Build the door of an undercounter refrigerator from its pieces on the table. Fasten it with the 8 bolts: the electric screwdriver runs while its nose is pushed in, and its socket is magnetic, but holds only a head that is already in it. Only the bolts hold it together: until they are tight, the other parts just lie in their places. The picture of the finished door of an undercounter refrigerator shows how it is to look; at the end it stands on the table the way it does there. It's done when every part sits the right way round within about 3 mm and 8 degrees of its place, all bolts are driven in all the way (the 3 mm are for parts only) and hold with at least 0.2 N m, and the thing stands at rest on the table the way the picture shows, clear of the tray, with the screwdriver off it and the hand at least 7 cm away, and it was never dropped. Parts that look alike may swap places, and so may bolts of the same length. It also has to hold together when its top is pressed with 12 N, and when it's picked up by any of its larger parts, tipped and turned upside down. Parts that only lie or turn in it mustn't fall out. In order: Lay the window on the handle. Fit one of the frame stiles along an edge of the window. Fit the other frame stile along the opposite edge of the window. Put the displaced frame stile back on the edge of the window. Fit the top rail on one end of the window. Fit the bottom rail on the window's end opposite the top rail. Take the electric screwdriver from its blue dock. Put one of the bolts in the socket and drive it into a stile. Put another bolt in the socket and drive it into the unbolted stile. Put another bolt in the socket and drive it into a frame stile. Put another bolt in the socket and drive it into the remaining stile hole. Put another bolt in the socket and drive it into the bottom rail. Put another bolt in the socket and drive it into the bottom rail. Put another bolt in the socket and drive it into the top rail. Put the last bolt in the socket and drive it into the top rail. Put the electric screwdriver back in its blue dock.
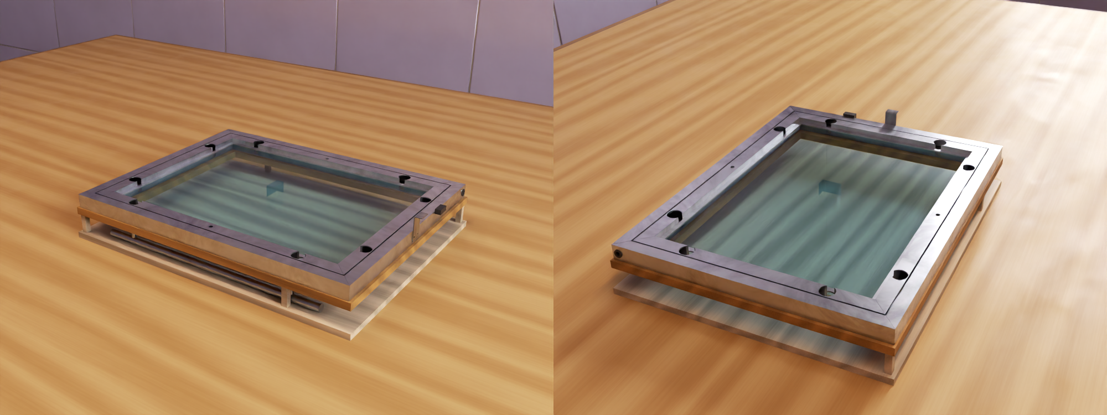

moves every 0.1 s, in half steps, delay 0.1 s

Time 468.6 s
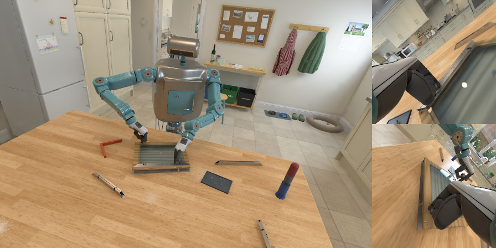C529 R450674494500600500593500464000t521544580i518546624m506544574e377611549 L503673450481593469526535590000t521456580i518455624m507456574e564635542

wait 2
Li496487503
hold
L503516495i496486503
R500498498 L503512495
R500492498 L503506495e503490493
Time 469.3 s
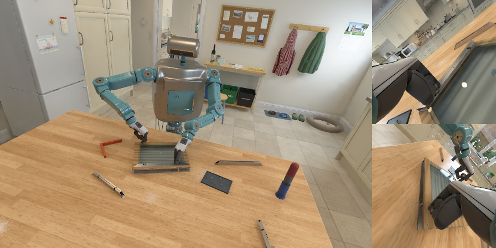C529 R450674494500600500593500464000t521544580i517548624m506544574e377611549 L503673450481593469526535590000t521456580i517451625m507456574e564635542

R500478498 L503490495i496485504e512480487
R500466498 L502472498i497489502e517472484
R500460500 L498458500i499498500e519466484
R500462502 L498458500i501507498
